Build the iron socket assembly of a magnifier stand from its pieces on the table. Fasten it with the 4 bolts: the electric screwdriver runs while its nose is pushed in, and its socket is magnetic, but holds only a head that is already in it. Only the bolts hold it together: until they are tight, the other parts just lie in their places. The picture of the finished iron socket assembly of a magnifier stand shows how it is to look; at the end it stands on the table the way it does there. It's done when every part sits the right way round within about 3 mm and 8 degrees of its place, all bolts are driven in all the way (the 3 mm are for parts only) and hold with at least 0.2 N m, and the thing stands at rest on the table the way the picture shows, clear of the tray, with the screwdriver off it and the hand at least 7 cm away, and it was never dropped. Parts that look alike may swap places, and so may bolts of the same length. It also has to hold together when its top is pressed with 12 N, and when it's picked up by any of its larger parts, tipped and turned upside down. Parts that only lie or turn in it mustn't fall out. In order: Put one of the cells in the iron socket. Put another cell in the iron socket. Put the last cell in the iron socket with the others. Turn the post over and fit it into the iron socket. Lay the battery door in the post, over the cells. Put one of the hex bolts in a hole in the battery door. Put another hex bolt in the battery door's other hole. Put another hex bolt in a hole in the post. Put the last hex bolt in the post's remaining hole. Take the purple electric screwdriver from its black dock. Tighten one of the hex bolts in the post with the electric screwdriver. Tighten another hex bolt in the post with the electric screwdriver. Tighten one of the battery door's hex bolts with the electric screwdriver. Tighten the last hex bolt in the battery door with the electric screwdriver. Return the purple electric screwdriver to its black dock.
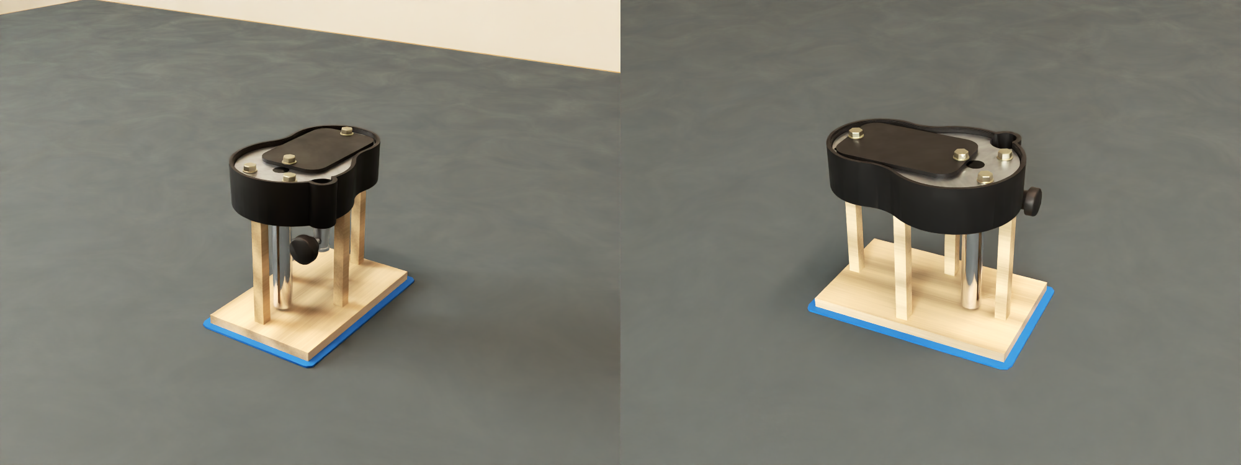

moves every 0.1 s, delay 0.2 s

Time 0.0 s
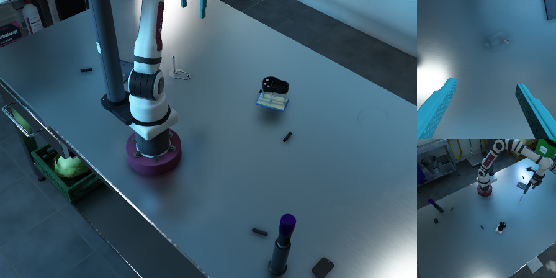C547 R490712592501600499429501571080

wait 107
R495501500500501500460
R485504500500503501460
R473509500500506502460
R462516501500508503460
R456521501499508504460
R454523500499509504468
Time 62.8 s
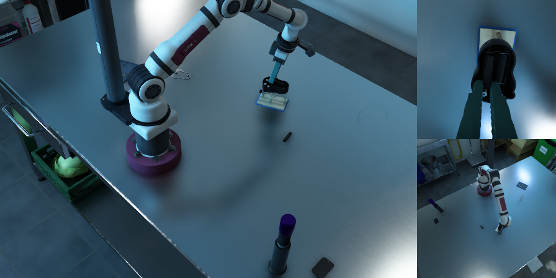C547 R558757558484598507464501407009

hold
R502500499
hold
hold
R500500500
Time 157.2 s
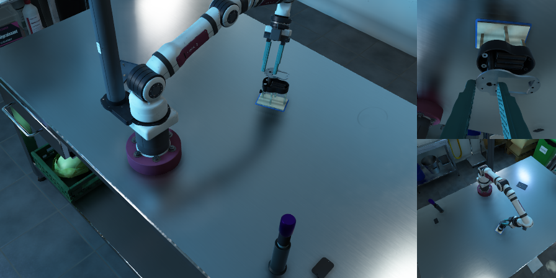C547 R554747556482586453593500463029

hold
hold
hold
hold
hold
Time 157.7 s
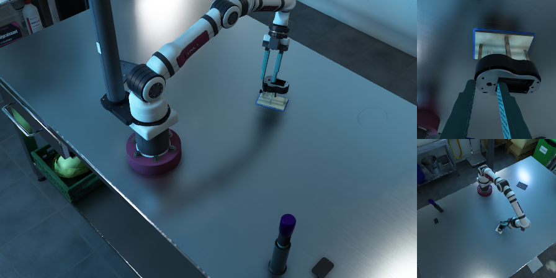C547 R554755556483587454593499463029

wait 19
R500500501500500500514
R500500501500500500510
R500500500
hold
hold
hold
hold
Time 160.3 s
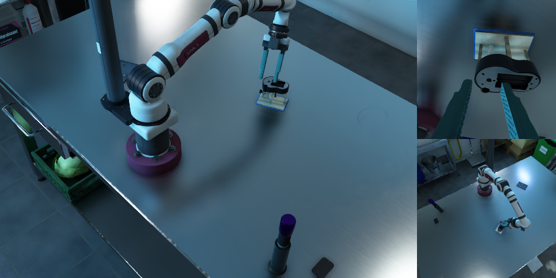C547 R554755556483587454593499463039

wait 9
R500500500500500500461
R501499499
R502497498
R503498499
R503501499
hold
R500501500
hold
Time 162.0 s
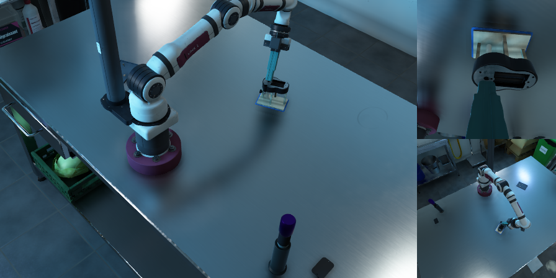C547 R555754555483587454593499463000

hold
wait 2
R500501501
R500502501
R500502501
R500502500
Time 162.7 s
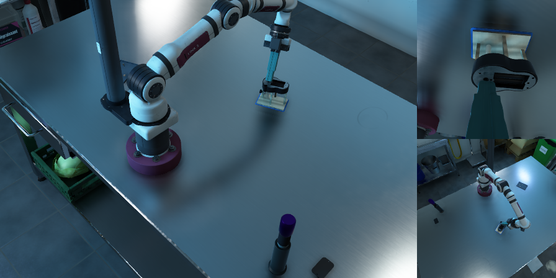C547 R555755555483587454593499463000

R500502500
R501503500
R501504499
R500500500
hold
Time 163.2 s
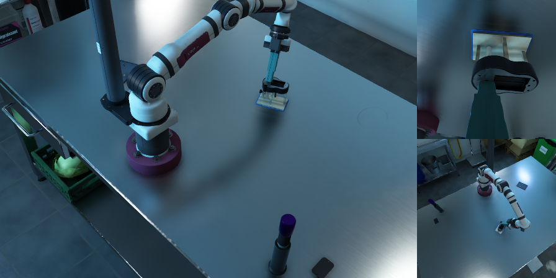C547 R555756556483587454593499463000

hold
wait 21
R501498499501500500500
R501494499502500500500
R503491499506500499500
R506495499514501498500
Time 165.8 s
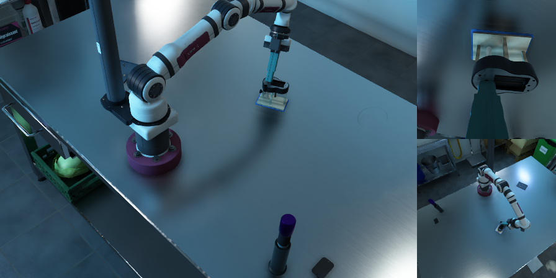C547 R555755555483587454593499464000

R509499499521502497500
R510501500526502497500
R510501500526502497500
R508500500522502497500
R506499500515501497500
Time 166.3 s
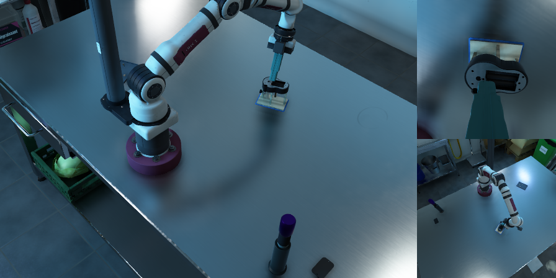C547 R558754555485597481593507463000

R504499500508500499500
hold
R500500500500500500500
hold
hold
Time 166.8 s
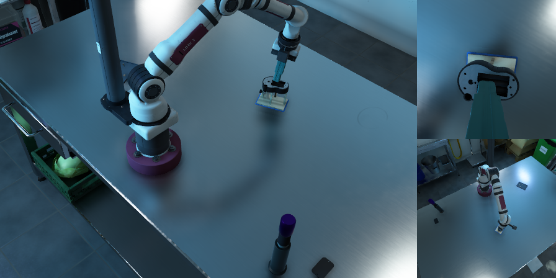C547 R561754555488599505592513463000

hold
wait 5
R500504500
R501511499
R501515498
R500510498
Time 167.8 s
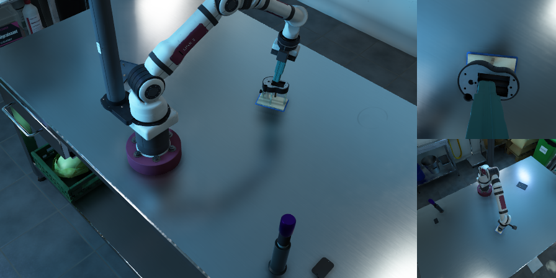C547 R561754555488599504592513463000

hold
hold
hold
hold
R500501500500500500514
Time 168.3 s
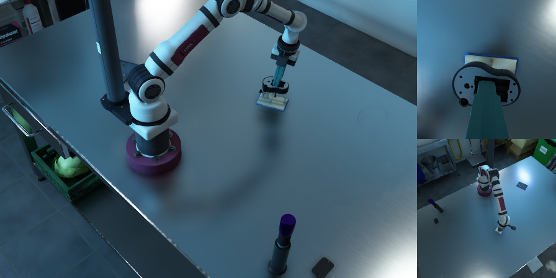C547 R561758555488599504592513463000

R500501500500500500508
hold
hold
hold
hold
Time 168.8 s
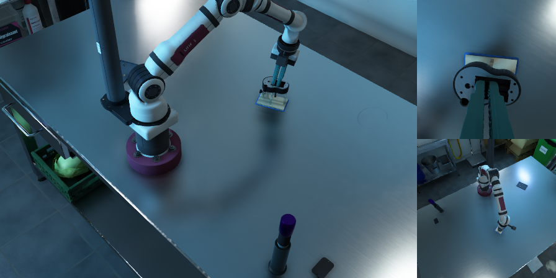C547 R561758555488599504592513463005

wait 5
R501501499500500500495
hold
hold
R499502500
hold
hold
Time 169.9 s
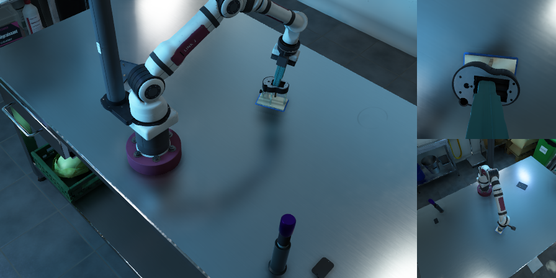C547 R561758554488599505592513463000

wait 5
R499498500
R499493500
R497492501499500499500
R493494503498500496500
R490497504498500494500
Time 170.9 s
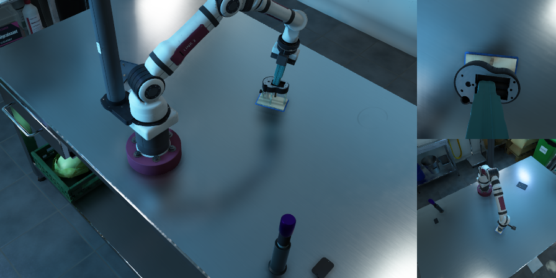C547 R561756554488599504592513463000

R490499504497500494500
R491501504497500495500
R494502504498500496500
R496502502
hold
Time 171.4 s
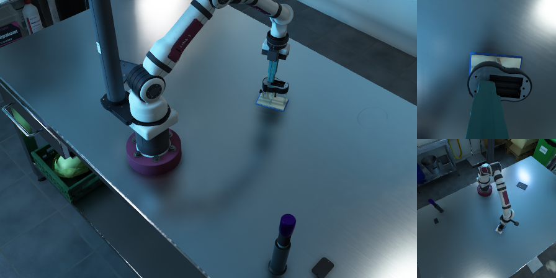C547 R556756557498600500593502463000

hold
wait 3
R500501501
R500502501
R500502500
R500502499
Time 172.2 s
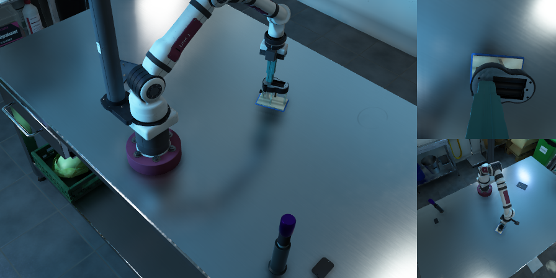C547 R556756557499600500593501463000

R500502500
R500503500
R500504500
R500500500
hold
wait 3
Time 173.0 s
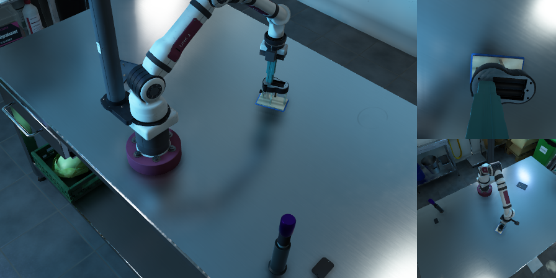C547 R556757557499600500593501463000

hold
hold
hold
R500501500
R500502500
R500503500
R500504500
R500500500
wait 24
R501497499
R503491499501500501500
R506490497502500503500
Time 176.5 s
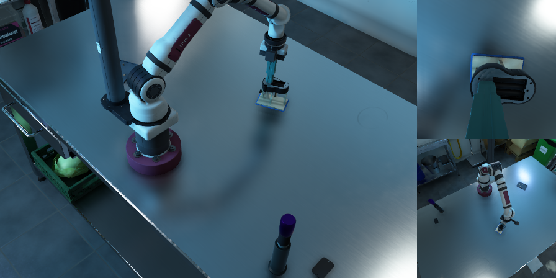C547 R556757557499600500593501463000

R509495495502499505500
R511499495502499507500
R511500495502500507500
R508501496502500505500
hold
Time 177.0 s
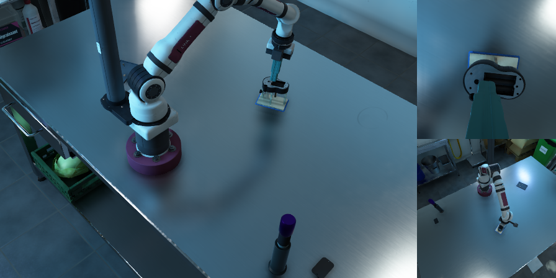C547 R559754555492600502593508464000

hold
hold
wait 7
R500501500
R500507501
R499513501
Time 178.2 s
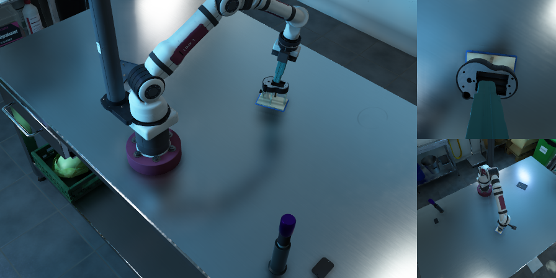C547 R561754554488599504592513464000

R499513500
hold
hold
hold
hold
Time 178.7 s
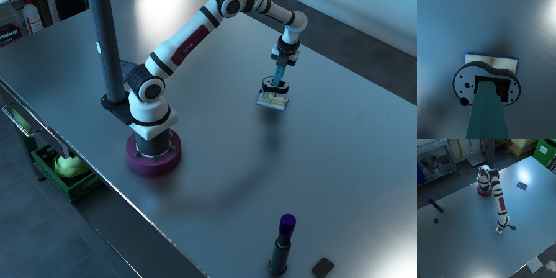C547 R561758554488599504592513464000

R501501500500500500514
R501501500500500500508
hold
hold
hold
hold
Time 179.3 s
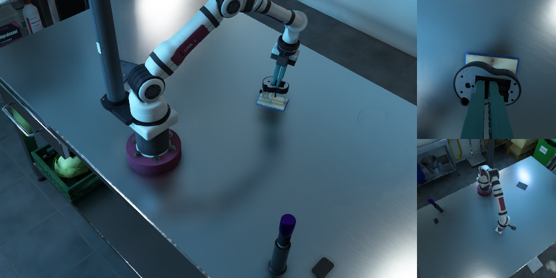C547 R561758555487599504592513464005

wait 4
R501502499500500500495
hold
hold
R500501500
hold
hold
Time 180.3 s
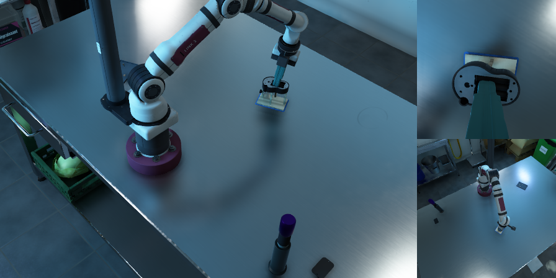C547 R561758554487599504592513464000

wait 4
R500500500
R500496500
R499492501500500499500
R496492502499500497500
R492495503498500495500
R490497504497500494500
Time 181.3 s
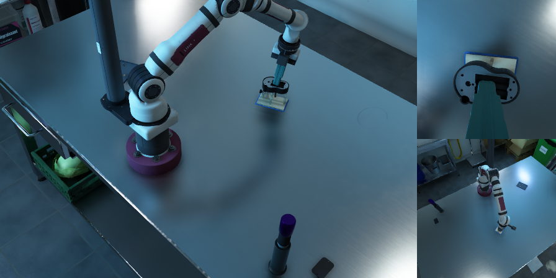C547 R561756555488599504592513464000

R489499504497500494500
R490501503498500496500
R493502502499500497500
R497502501
hold
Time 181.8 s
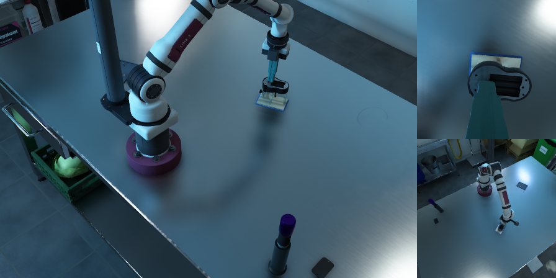C547 R556755556498600500593502464000

hold
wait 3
R499501500
R499502500
R500502500
R500503500
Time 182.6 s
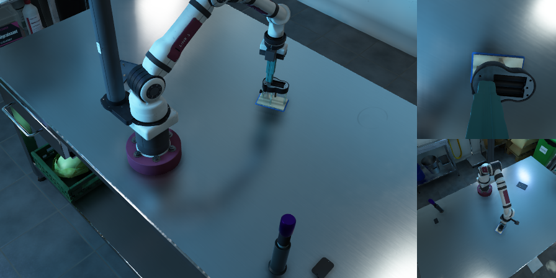C547 R555756557499600500593501464000

R501503500
R500503499
R500503499
R500503499
R500500500
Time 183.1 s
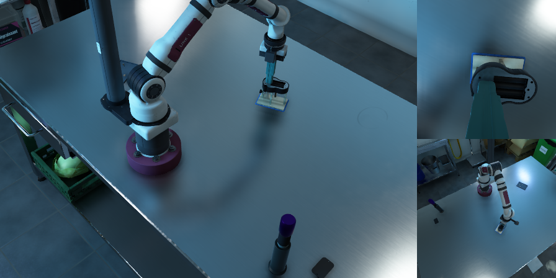C547 R555757557499600500593501464000

hold
hold
hold
hold
hold
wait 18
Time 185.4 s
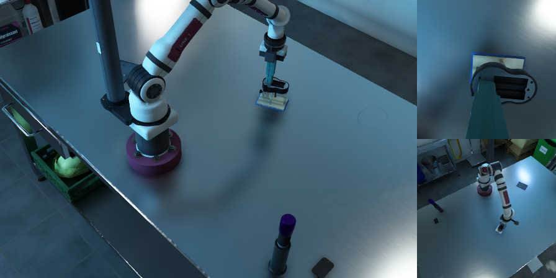C547 R555757557499600500593501464000

hold
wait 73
R500499499500500500540
R500490496500500500540
R501479490500500500540
R504480474499502500540
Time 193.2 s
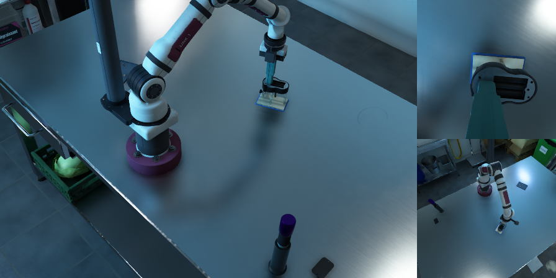C547 R555757556499600500593501464000

R507489457499503500500
R508498448499504499500
R507504446499504499500
R506506446498504499500
R506506446498504499500
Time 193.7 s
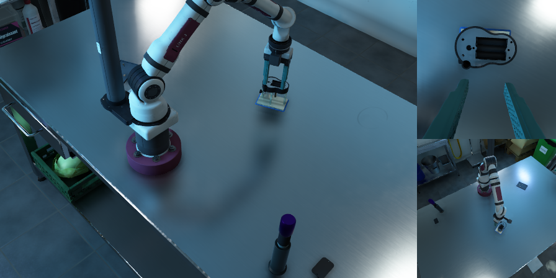C547 R558750540500600500592500460048

R506505446498504500500
R505504446498504500500
R507504446498504499500
R509505446498504499500
R510505446498504499500
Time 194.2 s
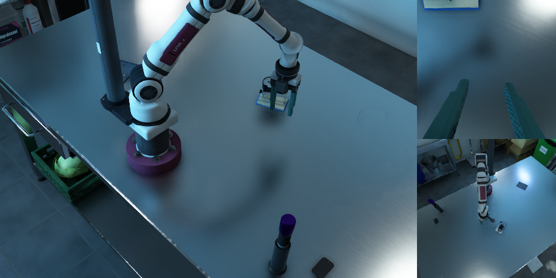C547 R561753515501600499589499454048

R509505447498504499500
R509505447498504499500
R509505447498504499500
R508505446498504499500
R506505445498504499500
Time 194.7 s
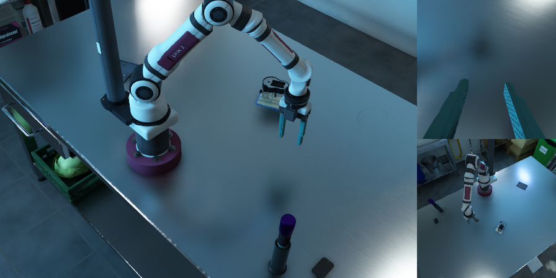C547 R566755485502600498585497447048

R507505444498504499500
R508505444498504498500
R509505445498504498500
R509505446498504499500
R508505446498504499500
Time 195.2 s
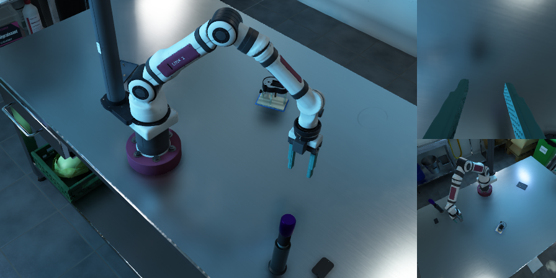C547 R570758456504600497581495441048

R507505446498504498500
R507504445498504498500
R508503444498504499500
R508504444498504499500
R507506445498504498500
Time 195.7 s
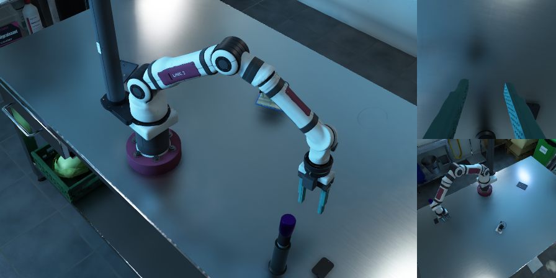C547 R574760428505600495576493435048

R506508448498504498500
R506510452499503498500
R505515465499502499500
R504519481
R504514492
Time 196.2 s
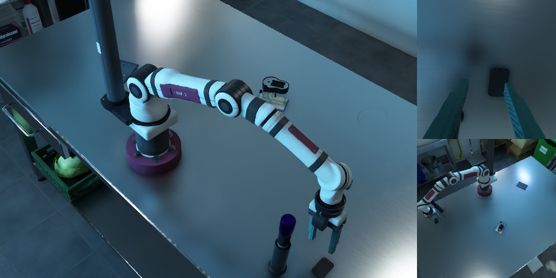C547 R578763401506600494571492430048

hold
R501502499
hold
hold
hold
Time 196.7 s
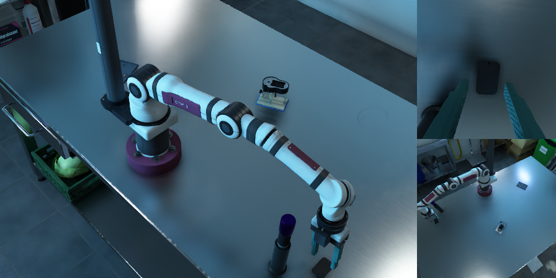C547 R579768396506600494571491430048

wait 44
R500500499500498500522
R501500499499491500500
R501500499498483501500
R501500499498476502500
R500500499498471502500
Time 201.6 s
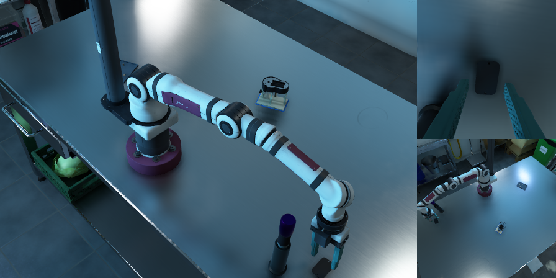C547 R579768396507600493574490434050

R500500500498470502500
R500500500498470502500
R500501500498470502500
R500500499498470502500
R500500499498470502500
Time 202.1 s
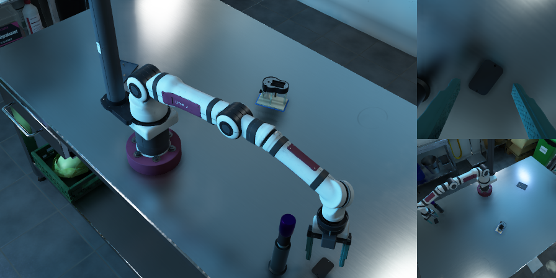C547 R580768396507600493597492479070

R500500499497470502500
R500501500497470502500
R500500500498471503500
R500500500498471503500
R500500500498473502500
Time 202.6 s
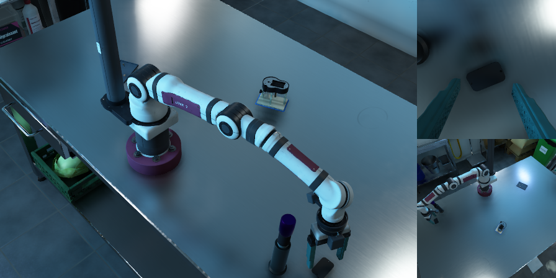C547 R580769395507599492594496534070

R500501500498479501500
R500501500499486501500
R500500500500493501500
hold
hold
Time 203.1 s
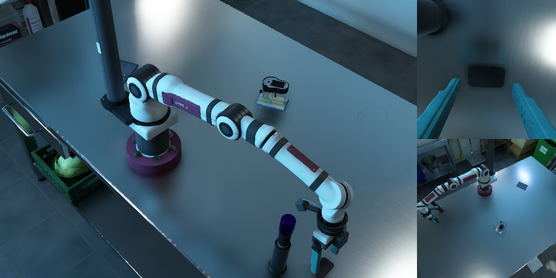C547 R580769395507599492572501570070

hold
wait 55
R500507500499500499500
R501516499498500498500
R501519498
R501517498499500499500
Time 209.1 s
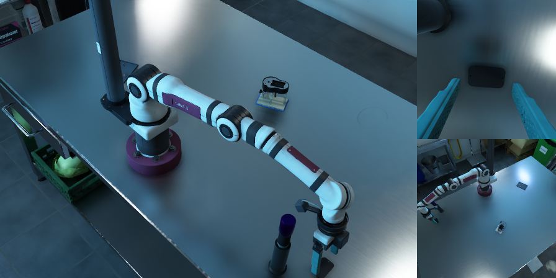C547 R580769395507599492570501571070

R501511499
R501504500499500500500
hold
R500500500500500500495
hold
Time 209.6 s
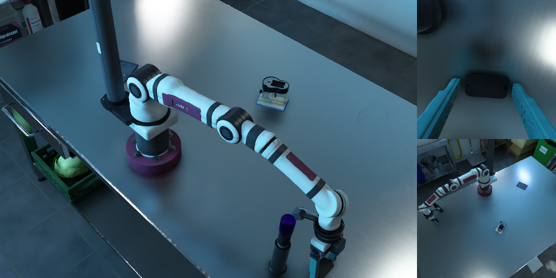C547 R580777395509599490571501571070

R500500500500500500495
hold
R500500500500500500495
hold
R500500500500500500495
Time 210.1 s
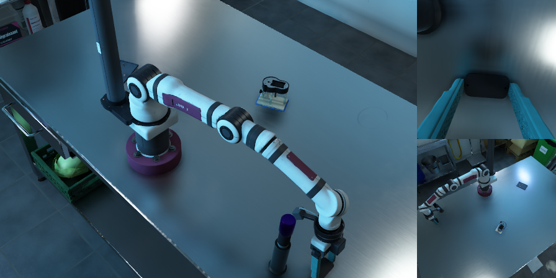C547 R580777395509599490570501571060

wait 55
R501493504
R503481510500498500500
R501474521500494501500
R497475534500488502500
R495479544501484502500
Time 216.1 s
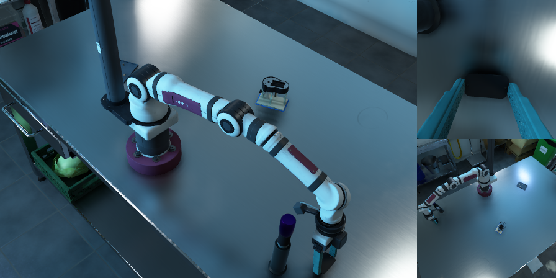C547 R581773396509599490570501572058

R495484549501482502500
R494487551501482502500
R493488552501481503500
R493488554502481503500
R492490556502481502500
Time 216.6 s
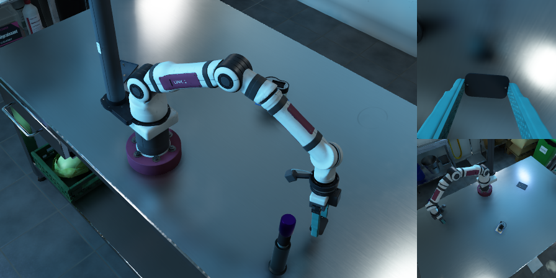C547 R579763418510599491548503588058

R493490556501481502500
R495489555501481502500
R495490554502481502500
R495493553502480501500
R495493553501480501500
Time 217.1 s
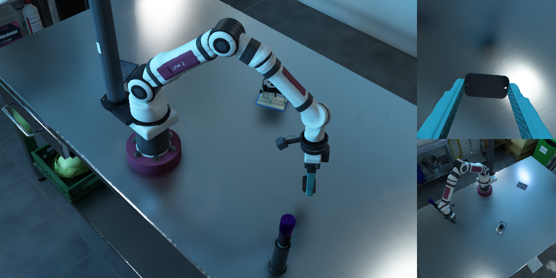C547 R575757447509599494515504599058

R497492555501481501500
R497492556502481501500
R495494554502480500500
R494495552502480500500
R495494552501480500500
